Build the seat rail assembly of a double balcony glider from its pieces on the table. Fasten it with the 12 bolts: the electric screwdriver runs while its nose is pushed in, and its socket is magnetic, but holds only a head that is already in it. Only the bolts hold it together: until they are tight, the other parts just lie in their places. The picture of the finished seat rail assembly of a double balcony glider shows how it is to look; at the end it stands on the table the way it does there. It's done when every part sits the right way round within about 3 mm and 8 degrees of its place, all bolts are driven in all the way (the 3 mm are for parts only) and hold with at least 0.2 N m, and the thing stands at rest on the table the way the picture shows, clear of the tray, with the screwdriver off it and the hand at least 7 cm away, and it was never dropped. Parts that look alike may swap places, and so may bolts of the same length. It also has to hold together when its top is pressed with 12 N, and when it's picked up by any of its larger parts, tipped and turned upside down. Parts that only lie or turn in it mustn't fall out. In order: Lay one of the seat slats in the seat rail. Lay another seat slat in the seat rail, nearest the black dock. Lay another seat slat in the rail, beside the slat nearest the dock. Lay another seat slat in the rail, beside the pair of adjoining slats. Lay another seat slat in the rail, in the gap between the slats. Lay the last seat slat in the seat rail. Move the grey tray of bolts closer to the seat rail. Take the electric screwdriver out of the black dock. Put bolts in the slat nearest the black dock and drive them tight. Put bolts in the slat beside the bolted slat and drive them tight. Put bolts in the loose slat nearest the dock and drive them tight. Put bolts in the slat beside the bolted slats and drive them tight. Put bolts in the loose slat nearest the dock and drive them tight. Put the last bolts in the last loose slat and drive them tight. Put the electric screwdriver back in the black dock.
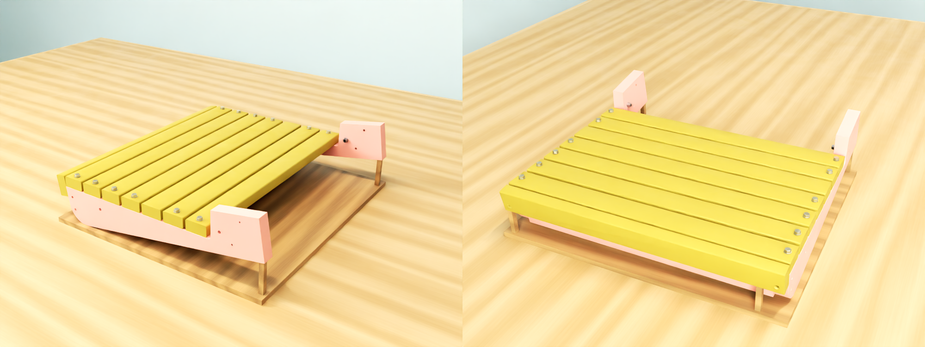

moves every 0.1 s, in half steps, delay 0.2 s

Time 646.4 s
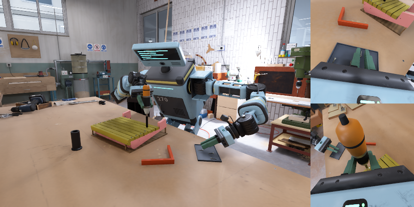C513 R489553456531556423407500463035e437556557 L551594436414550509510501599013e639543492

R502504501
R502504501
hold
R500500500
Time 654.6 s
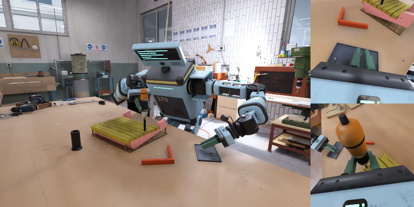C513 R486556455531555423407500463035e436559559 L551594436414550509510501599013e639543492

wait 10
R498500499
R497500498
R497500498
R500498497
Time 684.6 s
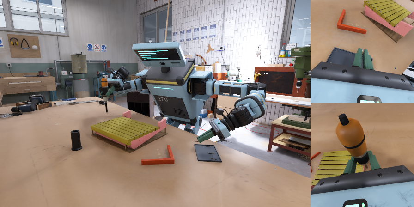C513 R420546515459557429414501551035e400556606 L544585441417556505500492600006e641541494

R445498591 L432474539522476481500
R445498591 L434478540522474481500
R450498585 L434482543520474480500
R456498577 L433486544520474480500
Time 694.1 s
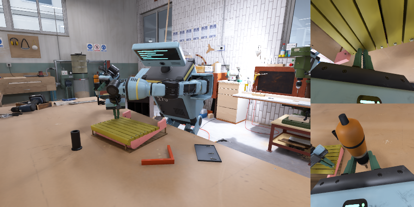C513 R398545552458557429414500551035e402549657 L439583515494591540401501484006e520537492

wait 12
L500500500500500500515
L500500500500500500505
hold
hold
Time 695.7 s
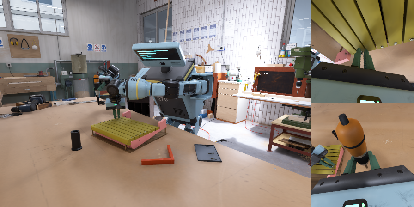C513 R398545552458557429414500551035e402549657 L439583515494591540401501484016e520537492

hold
hold
hold
hold
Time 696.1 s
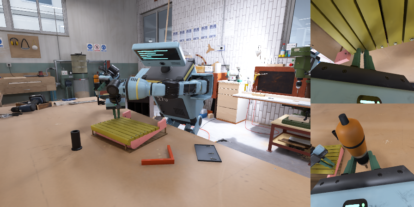C513 R398545552458557429414500551035e402549657 L439583515494591540401501484011e520537492

hold
hold
hold
hold
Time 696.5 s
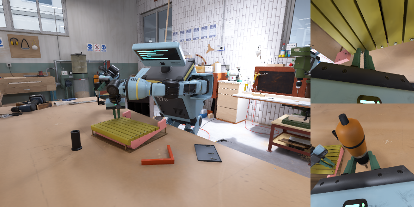C513 R398545552458557429414500551035e402549657 L439583515494591540401501484011e520537492

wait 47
L502488501
L503474500500498500505
L514464488495496496500
L535464471490494493497
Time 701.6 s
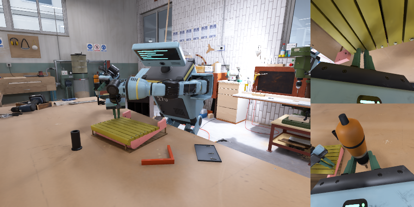C513 R398546552458557429414500551035e402549657 L439582515494591540401501484011e520535492

L558470451486490489500
L574478436482486484500
L580484428479484481500e558460461
Re500500500 L580488428478482483500
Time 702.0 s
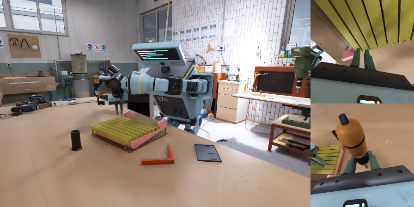C513 R398545552458557429414501551035e402549658 L448575508498595532403505477013e528529485

L583492428478482483500e556470470
Re502490507 L582490429478484483500
L585504429477484480500e551488476
Re502488507 L583492428476484482500
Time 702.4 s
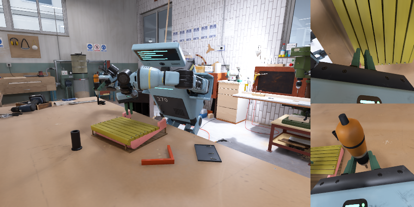C513 R398546552459557429414501551035e402550657 L466573492507598516408512463013e541522479

L585504432479482481500
L581492431478482483500
L584498430477484480500
L586498427476484482500
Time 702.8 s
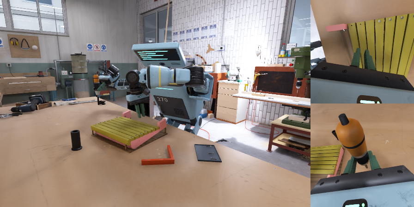C513 R398545552458557429414500551035e402548658 L485572477519598501416517449013e553518474

L584502430478484483500
L584506430478482483500
L582508432478482483500
L584508433477484480500
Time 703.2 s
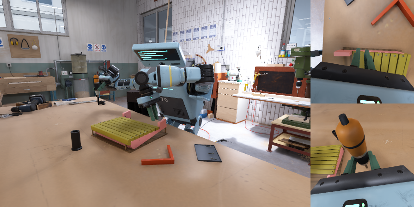C513 R398545552458557429414500551035e402548658 L503572461532594488425517436013e564516472

L586508435477484480500
L587510433478484483500e538498496
L586514430478484483500
L585518429478484483500
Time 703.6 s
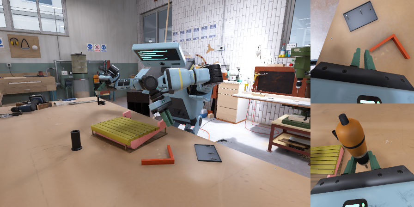C513 R398545552458557429414500551035e402549657 L522574447547586478437515424013e573516471

L581520431478484483500
L577522433478482483500
L570528438478484483500
L569538442478486483500
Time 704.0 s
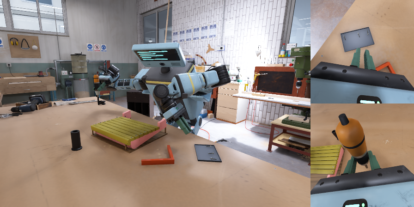C513 R398545552458557429414500551035e402549657 L540578431560575472449509415013e579520470

L563546450481488485500e504524495
Re502498501 L552548462486490489500
L533544477490494493500
L517540491494496498500
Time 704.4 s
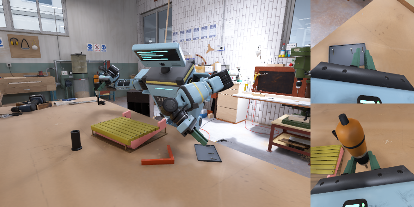C513 R398546552458557429414500551035e402549657 L554587420572563469459502409013e579525468

L508532499
hold
hold
hold
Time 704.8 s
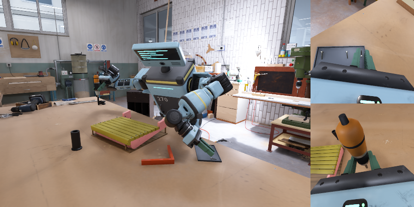C513 R398546552458557429414500551035e402549657 L558594418574560469461499408013e579528468

hold
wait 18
L501502498
L500506497501502498500
L501510496
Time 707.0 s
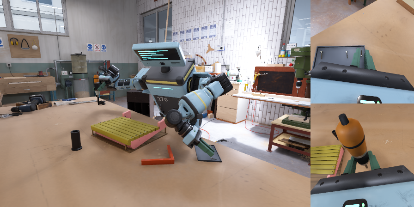C513 R398545552458557429414500551035e402549657 L558594418574560469461499408013e579528468

L501510496
L501510498
L502508501
L500504503
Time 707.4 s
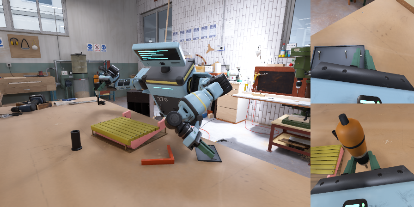C513 R398545552458557429414500551035e402549657 L558596417574560468461500408013e578529468

L501502506
L502502507
hold
L500500503
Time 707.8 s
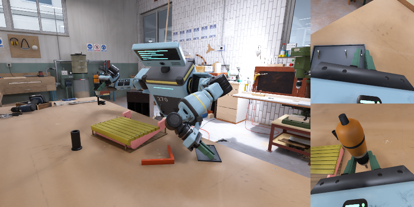C513 R398545552458557429414500551035e402549657 L558597418574560468460500408013e578529468

L499504502
L500508500
L500510500
L500508500
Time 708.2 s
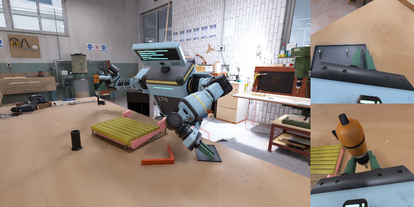C513 R398545552458557429414500551035e402549657 L558597418574560468461500408013e578530468

L500500500
hold
hold
hold
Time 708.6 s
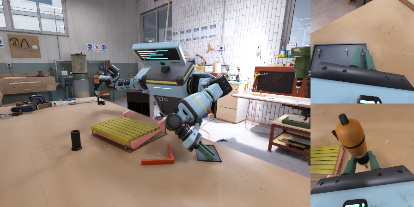C513 R398545552458557429414500551035e402549657 L558598418574559468461500408013e578530468

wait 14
L502500501500500500487
hold
hold
hold
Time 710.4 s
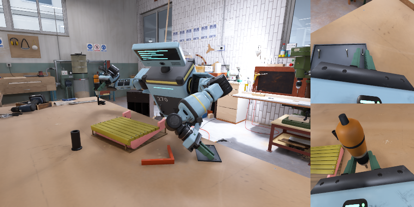C513 R398545552458557429414500551035e402549657 L558598418574560468461500408006e578530468

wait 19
L500492500
L500474503
L494454508504500505500
L481434518507502513500
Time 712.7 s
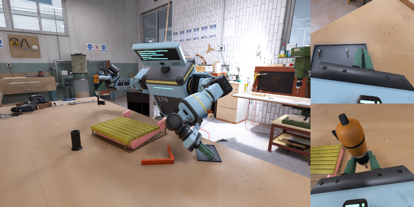C513 R398546552458557429414500551035e402549657 L558596418574560468460500408006e579528468

L465428529511504521500
L458440538516504525500
L453458542518504529500
L449470544518506532500
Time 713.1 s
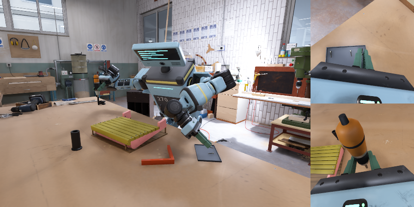C513 R398545552458557429414500551035e402549657 L553583423565570471458501409006e585521469

L447476543518506532500e514484505
L448482541520504530500
L447484540520504530500
L447490540518506532500
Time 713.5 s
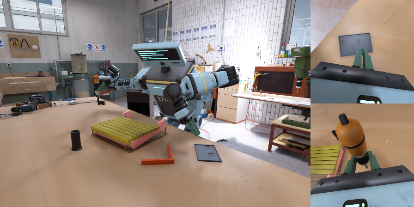C513 R398546552458557429414500551035e402549657 L542576432546586479454503411006e588518470

L448490541518506532500
L448490541520506533500
L447490540520506533500
L446492541518506532500e506504499
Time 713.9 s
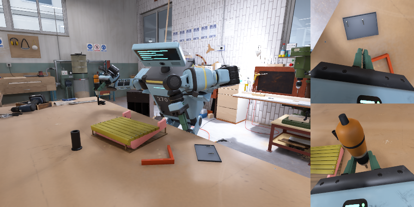C513 R398545552458557429414500551035e402549657 L530574441524597491449504414006e591519470

L444494543518504532500
L446496544518504532500
L450500542518506532500
L449500544518506532500
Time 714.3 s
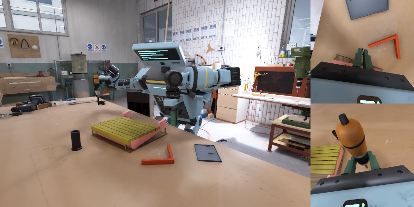C513 R398545552458557429414500551035e402549657 L518572450500600504445503416006e592521470

L446500544520506533500
L445504546520506533500
L449508544518506529500e502520497
L454510538517504528500
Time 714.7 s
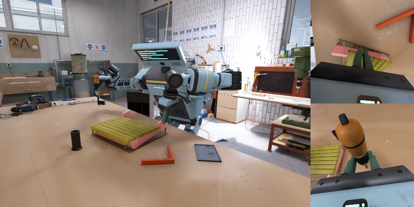C513 R398545552458557429414500551035e402549657 L506572460477595519441501419006e594526469

L461512528513504523500
L475520519509502514500
L486522512504502508500
L496516505
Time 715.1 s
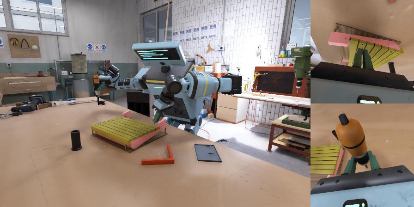C513 R398545552458557429414500551035e402548658 L497575467461587530438499421006e593530469

L500508500
L501508498
L501508498
L503506500
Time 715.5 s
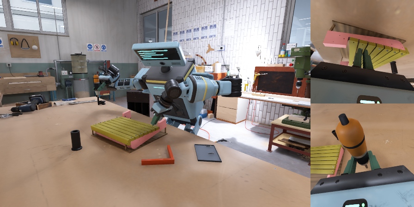C513 R398545552458557429414500551035e402548658 L496578468459586531438498422006e594531469

L501506498
hold
L500504500
L500502500
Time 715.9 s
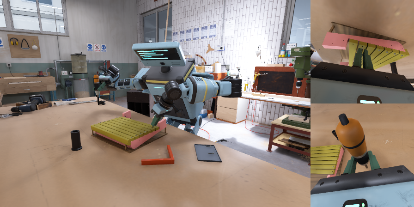C513 R398545552458557429414500551035e402548658 L496579468459586531438498422006e594532469

hold
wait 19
L500502500
L502504501
L502504501
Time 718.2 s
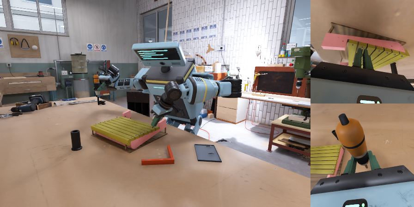C513 R398545552458557429414500551035e402548658 L496580468459586531438498422006e594532469

L502504501
L500504500
L500504500
hold
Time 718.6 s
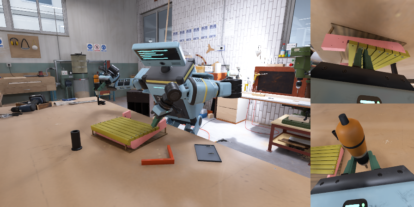C513 R398545552458557429414500551035e402548658 L496581468459586531438498422006e594533469

L503502500
L501504498
L501504498
L501506498
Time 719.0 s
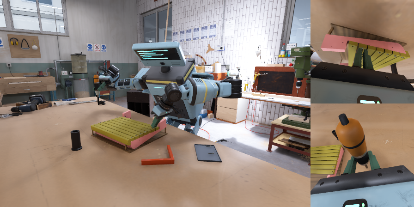C513 R398545552458557429414500551035e402548658 L496581468459586531438498422006e594533469

L500506500
L500506500
L502506501
L502506501
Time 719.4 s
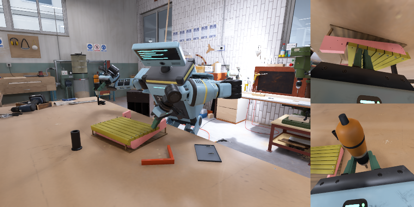C513 R398545552458557429414500551035e402548658 L496583468459586531438498422006e594533468

L502506501
L502506501
hold
L500500500
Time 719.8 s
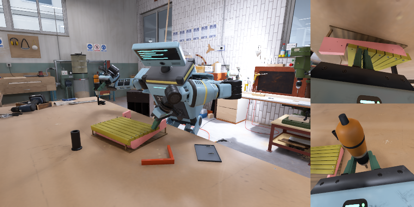C513 R398545552458557429414500551035e402548658 L496584468459586531438498422006e594534468

hold
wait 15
L500500500500500500514
L500500500500500500505
hold
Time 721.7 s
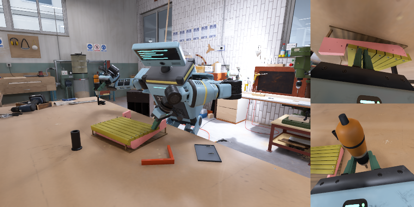C513 R398545552458557429414500551035e402548658 L496584468459586531438498422007e594534468

hold
hold
hold
hold
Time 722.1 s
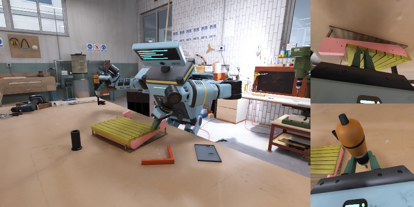C513 R398545552458557429414500551035e402548658 L496584468459586531438498422011e594534468

hold
hold
hold
hold
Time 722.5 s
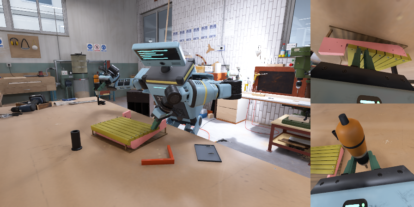C513 R398545552458557429414500551035e402548658 L496584468459586531438498422011e594534468

hold
hold
hold
hold
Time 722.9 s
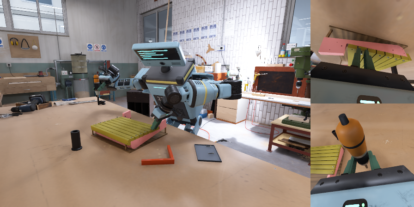C513 R398545552458557429414500551035e402548658 L496584468459586531438498422011e594534468

hold
hold
hold
hold
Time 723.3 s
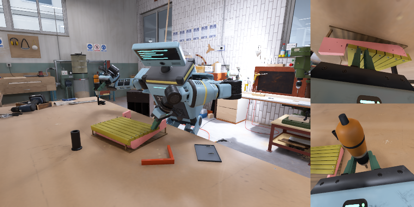C513 R398545552458557429414500551035e402548658 L496584468459586531438498422011e594534468

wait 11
R504496498500498500500 L501494498
R514490488500494500500 L501480498
R529486475499488502500 L502466497499502502505
R549488459499480502500 L510464493492508504500
R567492443500474500500 L518470486484516505500
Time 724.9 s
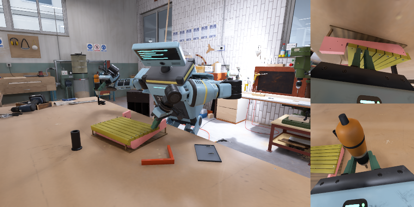C513 R400544550461557428412500548035e401550653 L496581468459586531438498422011e594533469

R578494431500468500500 L527476481480522507497
R582494426497466500500 L530482478476524509500
R584498430497466500500 L533486477474524511500
R584504433497464500500 L531488479474526511500
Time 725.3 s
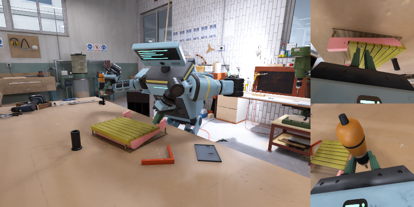C513 R415543537476557421404500529035e398556634 L501575464459588525428486432013e599531470

R582512432500464500500 L534492478473526509500e534496511
R576518434500468500500 L534496478474526508500
R565522444497472500500 L534496478476526509500
R553526457498478499500 L534498478476526509500
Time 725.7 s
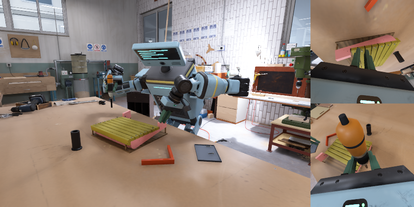C513 R433545522498557418400500503035e399560617 L508573460456589515419468451013e607531472

R531526476498486499500 L531494479474524511500
R516524489498492499500 L529494482474524511500
R505516496 L529496482473526509500
R501506498500500500500 L532496482473526509500
